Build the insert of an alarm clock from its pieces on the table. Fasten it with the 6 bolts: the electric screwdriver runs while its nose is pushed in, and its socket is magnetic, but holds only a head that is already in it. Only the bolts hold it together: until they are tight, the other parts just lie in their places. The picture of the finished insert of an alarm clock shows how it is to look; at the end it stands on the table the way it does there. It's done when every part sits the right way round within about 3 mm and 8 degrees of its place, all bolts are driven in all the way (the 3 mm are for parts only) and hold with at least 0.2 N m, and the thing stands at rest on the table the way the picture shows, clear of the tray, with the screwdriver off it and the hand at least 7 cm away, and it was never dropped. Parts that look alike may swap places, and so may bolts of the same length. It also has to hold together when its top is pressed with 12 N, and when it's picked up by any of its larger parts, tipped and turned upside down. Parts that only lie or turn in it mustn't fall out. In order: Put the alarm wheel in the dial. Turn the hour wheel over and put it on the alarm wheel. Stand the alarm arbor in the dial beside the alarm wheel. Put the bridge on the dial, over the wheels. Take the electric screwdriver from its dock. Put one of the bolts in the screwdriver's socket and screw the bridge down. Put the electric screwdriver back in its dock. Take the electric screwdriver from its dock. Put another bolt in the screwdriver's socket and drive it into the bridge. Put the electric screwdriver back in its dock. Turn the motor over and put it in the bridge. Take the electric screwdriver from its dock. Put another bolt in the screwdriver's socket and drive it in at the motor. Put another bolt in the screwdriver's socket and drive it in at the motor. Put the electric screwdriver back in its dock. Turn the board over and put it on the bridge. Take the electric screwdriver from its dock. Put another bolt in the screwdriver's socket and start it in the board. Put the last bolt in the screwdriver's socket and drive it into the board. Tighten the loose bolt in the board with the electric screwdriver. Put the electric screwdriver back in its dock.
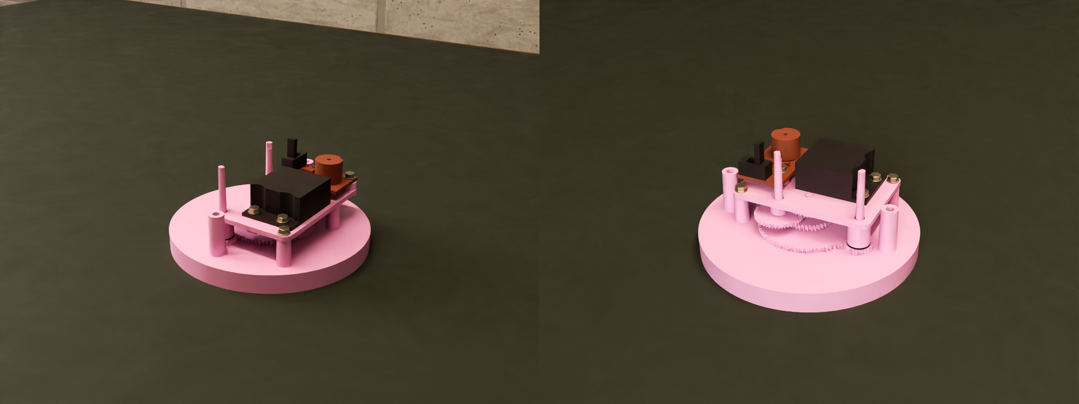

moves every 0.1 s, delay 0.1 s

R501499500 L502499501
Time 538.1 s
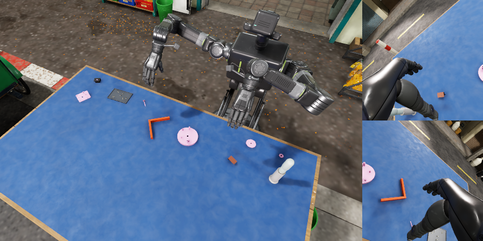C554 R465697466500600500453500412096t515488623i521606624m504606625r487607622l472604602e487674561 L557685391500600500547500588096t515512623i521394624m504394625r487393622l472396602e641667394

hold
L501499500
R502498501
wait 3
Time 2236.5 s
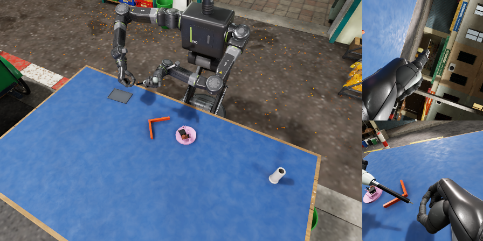C554 R425727483569564467450510414000t518540606i519550607m507544566r490541559l479541554e407674596 L455684451440435454490449585000t567406579i521457583m505467573r489469569l472458572e547713465

R504494496501500503500t501505503i500499504m499500502r500500502l501499501 L509495494498502499500
R515499490502500505500t499478515i497520513m500498504r500499505l501498505 L510498492496504498500
R527502483503500507500t498465515i496537515m500500507r500497505l500499504 L513500488494507497500
R534503478503501510500t498467511r500498504e496484469 L515500485492508496500
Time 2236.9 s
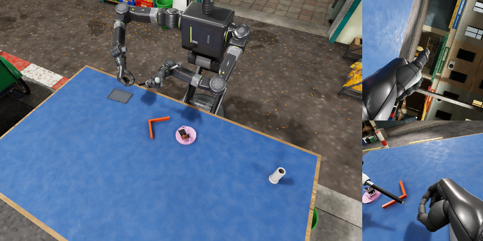C554 R428726480566568468450509414004t517532617i518560617m507542568r490541561l479539556e406672591 L458683449437434459492453588000t567406579i521457583m505467573r489469569l472458572e555712460

R536502475503501511500t498480503i498521503m499501505r500499503l500500502 L517500484491509495500
R535502474503501511500 L518500484491510494500
R537504473504501512500l500500502 L519502482490511494500e541486480
R542504471503501513500r500501501l500500501 L519501479489512494500
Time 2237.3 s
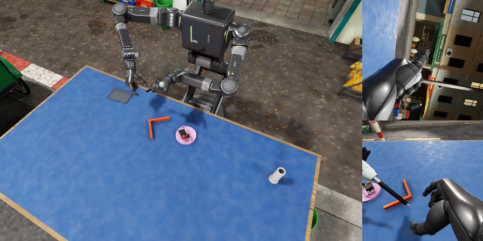C554 R442728469555579472448506415046t515505623i515589624m506543574r490539565l479539558e406667574 L464684442428435477502465594000t567406579i521457583m505467573r489469569l472458572e571707452

R545504470503502514500 L519501477488512493500
R547503469504502514500 L520499477488512493500
R547504469504502514500 L520499477488513493500e539478492
R546505470504501514500e529494432 L519499477488513493500
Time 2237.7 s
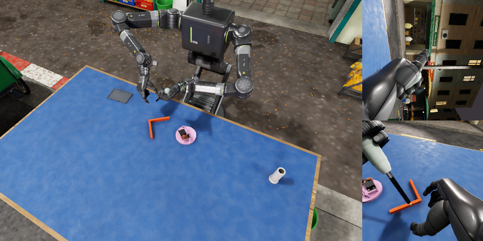C554 R460731456538590476446500416047t515504623i515589624m506543574r490540566l479539559e411667547 L472685433420440501516481597000t567406579i521457583m505467573r489469569l472458572e588699448

R545504471504501514500 L519499477487512492500
R544502471504501513500 L519500478488512492500m500499494
R545503471504501513500e549494442 L519499478488512493500e520481499
R544506470504501514500 L517500477488512493500
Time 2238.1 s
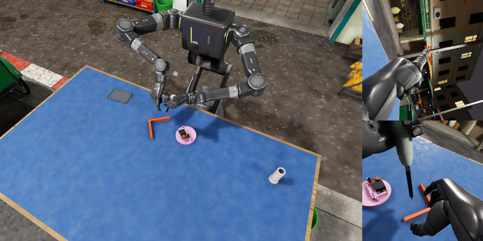C554 R478733443520596482446495416047t515504623i515589624m506543574r490540566l479539559e427665521 L479686424417451526532495595000t567406579i521457583m505467573r489469569l472458572e600692447

R543507469504501514500 L518500477487512492500r499498495
R542508470504501514500e563503457 L518501478488512492500
R541506470504501514500 L517499479489512493500
R540504471503501513500e561522472 L515499482489511493500i501501495
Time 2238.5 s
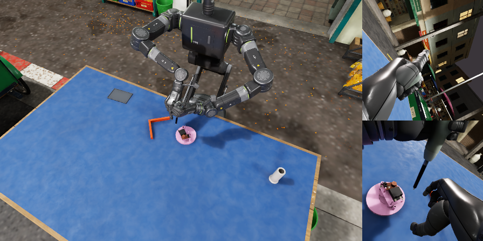C554 R495737430499599489446490417047t515504623i515589624m506543574r490540566l479539559e453665502 L487687415419465547548507588000t567406579i521457583m505467573r489469569l472458572e601682445

R532507478502501509500e546533482 L511505488491509494500
R519512488501500506500e529532491 L506512495495506496500
R507516495500500503500e515528496 L501517500498503498500i500501495r500498495
R502516498e506526500 L499514502m500498494
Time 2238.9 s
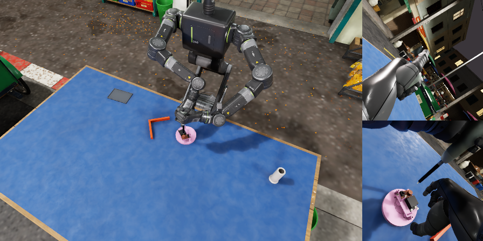C554 R506741422487599493447487417047t515504623i515589624m506543574r490540566l479539559e467678497 L491692410423476559558512581000t567406579i522458583m505467572r489469569l472458572e597679445

R500511500 L498509503
R500504501 L499503502
hold
hold
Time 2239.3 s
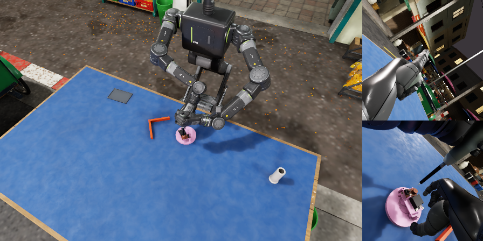C554 R506745421487599492446486417047t515504623i515589624m506543574r490540566l479539559e467682497 L491696410423476559558512580000t567406579i522458583m505467572r489469569l472458572e597681445

L500498502499500499500
hold
hold
hold
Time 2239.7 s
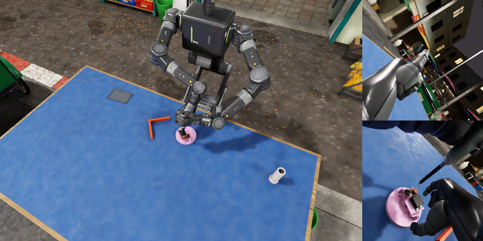C554 R506745421487599492446486417047t515504623i515589624m506543574r490540566l479539559e467682497 L491696410423476559558512580000t567406579i522458583m505467572r489469569l472458572e597681445

hold
hold
hold
hold
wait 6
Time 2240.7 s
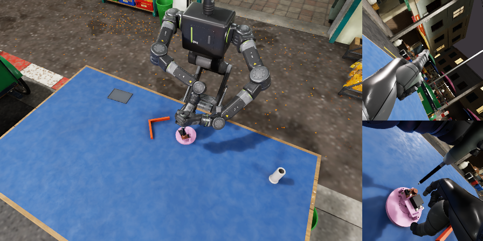C554 R506745421487599492446486417047t515504623i515589624m506543574r490540566l479539559e467682497 L491696410423476559558512580000t567406579i522458583m505467572r489469569l472458572e597681445

hold
hold
hold
hold
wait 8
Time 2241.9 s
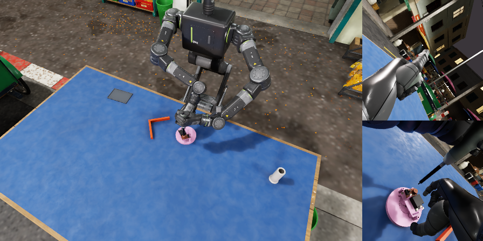C554 R506745421487599492446486417047t515504623i515589624m506543574r490540566l479539559e467682497 L491696410423476559558512580000t567406579i522458583m505467572r489469569l472458572e597681445

hold
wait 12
R499499502 L499499502
R498502502e500508501 L498504502
R498504502 L497508502
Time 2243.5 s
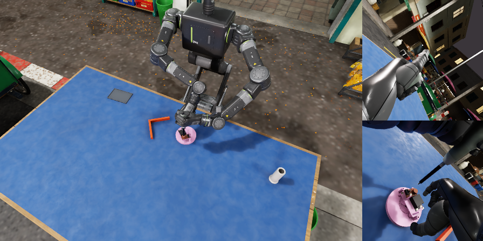C554 R506746421487599492446486417047t515504623i515589624m506543574r490540566l479539559e467683498 L491696411423476559558512580000t567406579i522458583m505467572r489469569l472458572e596681445

R498505501e500512501 L496511502
R498505501 L496511502
R498505502e500512502 L498509503
R498503502 L499505503
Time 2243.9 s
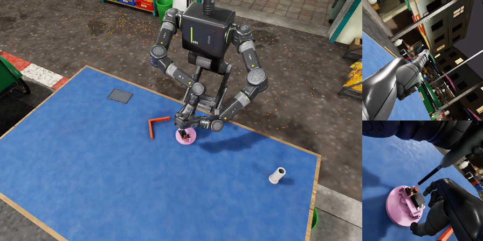C554 R505748421487599492446486417047t515504623i515589624m506543574r490540566l479539559e466687498 L490701411423476559558512580000t567406579i522458583m505467572r489469569l472458572e594685445

hold
R499500502500500500500
hold
hold
hold
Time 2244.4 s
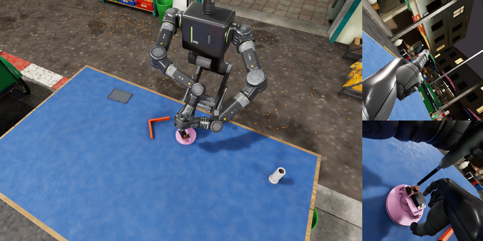C554 R505749421487599492446486417047t515504623i515589624m506543574r490540566l479539559e466688499 L490702411423476559558512580000t567406579i522458583m505467572r489469569l472458572e594685445

hold
hold
hold
hold
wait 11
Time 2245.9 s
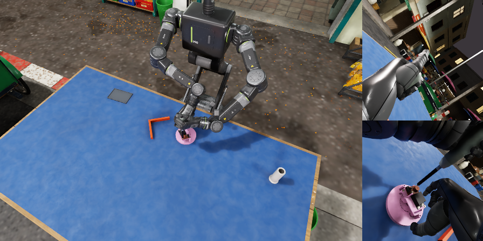C554 R505749421487599492446486417047t515504623i515589624m506543574r490540566l479539559e466688499 L490702411423476559558512580000t567406579i522458583m505467572r489469569l472458572e594685445

hold
hold
hold
hold
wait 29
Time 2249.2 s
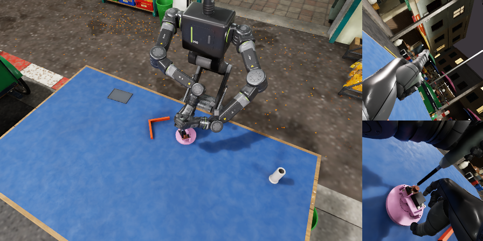C554 R505749421487599492446486417047t515504623i515589624m506543574r490540566l479539559e466688499 L490702411423476559558512580000t567406579i522458583m505467572r489469569l472458572e594685445

hold
hold
hold
hold
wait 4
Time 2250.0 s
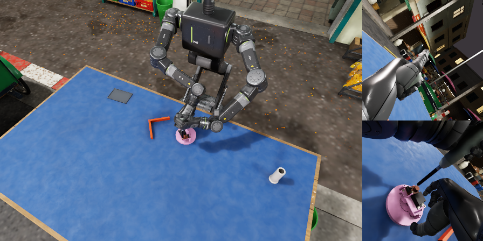C554 R505749421487599492446486417047t515504623i515589624m506543574r490540566l479539559e466688499 L490702411423476559558512580000t567406579i522458583m505467572r489469569l472458572e594685445

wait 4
L499499502
hold
L499500502
hold
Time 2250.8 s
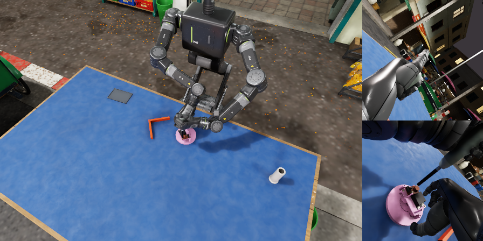C554 R505749421487599492446486417047t515504623i515589624m506543574r490540566l479539559e466688499 L489703411423476559558512580000t567406579i522458583m505467572r489469569l472458572e594685445

L499500502
hold
L499499501
L499499501
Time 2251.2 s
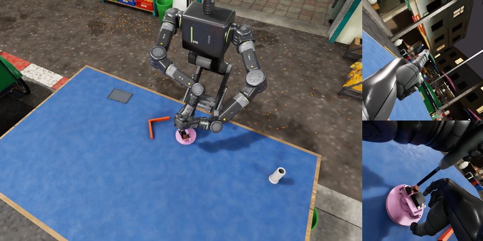C554 R505749421487599492446486417047t515504623i515589624m506543574r490540566l479539559e466688499 L489703411423476559558512580000t567406579i522458583m505467572r489469569l472458572e593686445

L499500501
L500500502
L500500502
hold
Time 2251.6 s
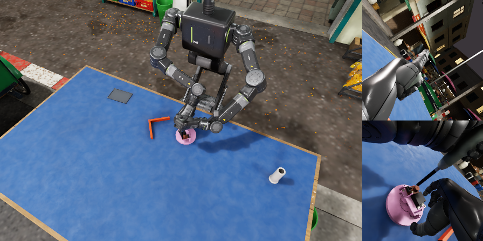C554 R505749421487599492446486417047t515504623i515589624m506543574r490540566l479539559e466688499 L489704411423476559558512580000t567406579i522458583m505467572r489469569l472458572e593686445

hold
hold
hold
hold
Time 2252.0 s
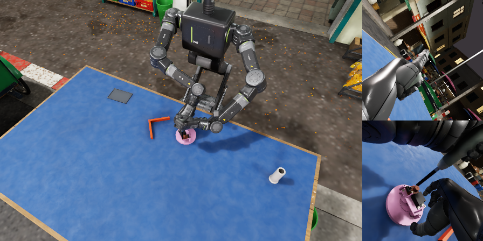C554 R505749421487599492446486417047t515504623i515589624m506543574r490540566l479539559e466688499 L489704411423477559558512580000t567406579i522458583m505467572r489469569l472458572e593686445

hold
hold
hold
hold
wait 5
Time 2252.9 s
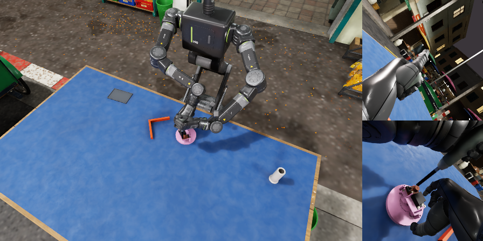C554 R505749421487599492446486417047t515504623i515589624m506543574r490540566l479539559e466688499 L489704411423477559558512580000t567406579i522458583m505467572r489469569l472458572e593686445

hold
hold
hold
hold
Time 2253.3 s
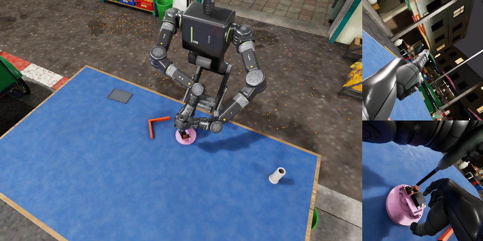C554 R505749421487599492446486417047t515504623i515589624m506543574r490540566l479539559e466688499 L489704411423477559558512580000t567406579i522458583m505467572r489469569l472458572e593686445

hold
hold
hold
hold
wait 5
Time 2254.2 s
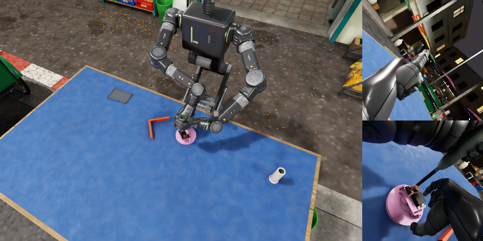C554 R505749421487599492446486417047t515504623i515589624m506543574r490540566l479539559e466688499 L489704411423477559558512580000t567406579i522458583m505467572r489469569l472458572e593686445

hold
hold
hold
hold
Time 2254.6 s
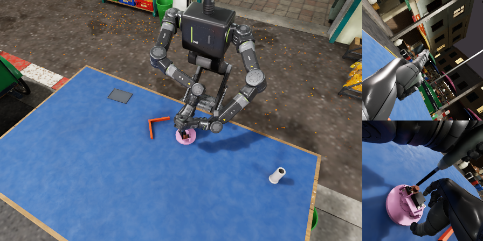C554 R505749421487599492446486417047t515504623i515589624m506543574r490540566l479539559e466688499 L489704411423477559558512580000t567406579i522458583m505467572r489469569l472458572e593686445

hold
hold
hold
hold
hold
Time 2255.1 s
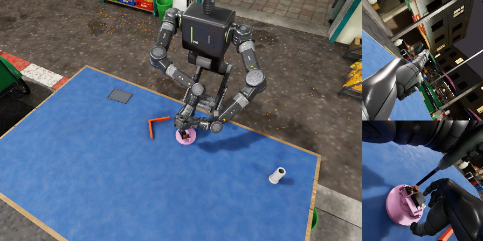C554 R505749421487599492446486417047t515504623i515589624m506543574r490540566l479539559e466688499 L489704411423477559558512580000t567406579i522458583m505467572r489469569l472458572e593686445

hold
hold
hold
hold
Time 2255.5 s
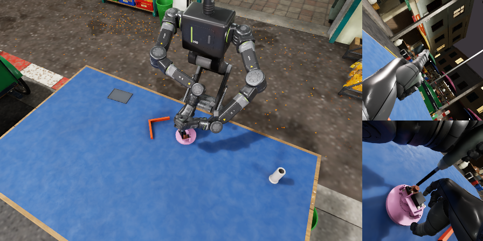C554 R505749421487599492446486417047t515504623i515589624m506543574r490540566l479539559e466688499 L489704411423477559558512580000t567406579i522458583m505467572r489469569l472458572e593686445

hold
hold
hold
hold
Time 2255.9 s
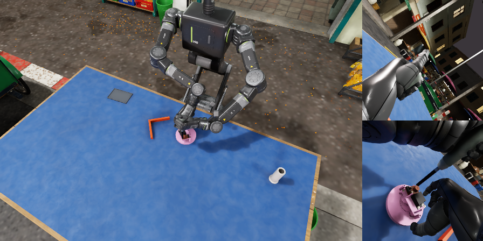C554 R505749421487599492446486417047t515504623i515589624m506543574r490540566l479539559e466688499 L489704411423477559558512580000t567406579i522458583m505467572r489469569l472458572e593686445

L500499501
hold
L501498501
hold
hold
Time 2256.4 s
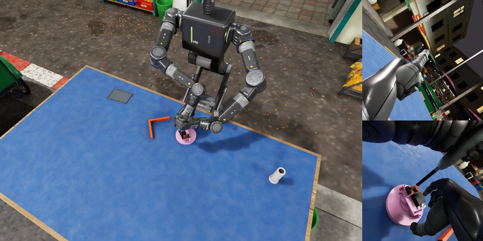C554 R505749421487599492446486417047t515504623i515589624m506543574r490540566l479539559e466688499 L490704411423477559558512580000t567406579i522458583m505467572r489469569l472458572e593686445

L501497502r500498495
L501497501
hold
hold
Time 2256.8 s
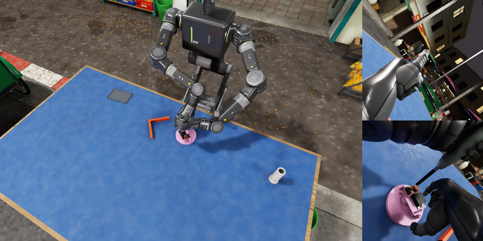C554 R505749421487599492446486417047t515504623i515589624m506543574r490540566l479539559e466688499 L490704410423476559558512580000t567406579i522458583m505467572r489469568l472458572e594686445

hold
hold
hold
hold
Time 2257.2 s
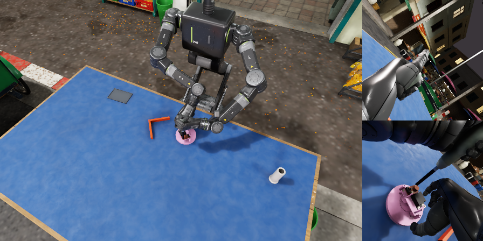C554 R505749421487599492446486417047t515504623i515589624m506543574r490540566l479539559e466688499 L490704410423476559558512580000t567406579i522458583m505467572r489469568l472458572e593686445

hold
L500498501
hold
hold
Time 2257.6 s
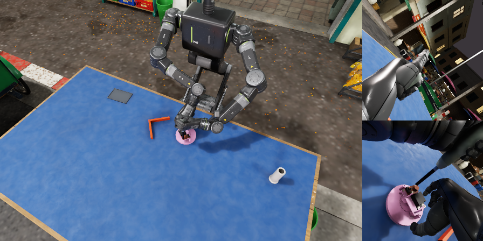C554 R505749421487599492446486417047t515504623i515589624m506543574r490540566l479539559e466688499 L490704410423476559558512580000t567406579i522458583m505467572r489469568l472458572e593686445

hold
hold
hold
hold
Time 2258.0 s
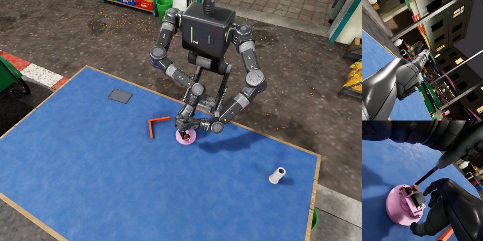C554 R505749421487599492446486417047t515504623i515589624m506543574r490540566l479539559e466688499 L490704410423476559558512580000t567406579i522458583m505467572r489469568l472458572e593686445

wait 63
L499498501
hold
L499498502499500500500
L500499502
hold
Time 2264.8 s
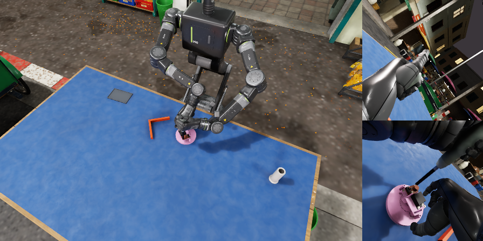C554 R505749421487599492446486417047t515504623i515589624m506543574r490540566l479539559e466688499 L490704410423476559558513580000t567406579i522458583m505467572r489470568l472458572e593686445

L500499502
L500500502
L499500501
hold
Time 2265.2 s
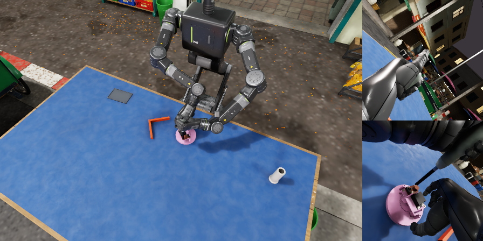C554 R505749421487599492446486417047t515504623i515589624m506543574r490540566l479539559e466688499 L490705410423476559558513580000t567406579i522458583m505467572r489469568l472458572e593687445

L499499502
hold
L499499502
hold
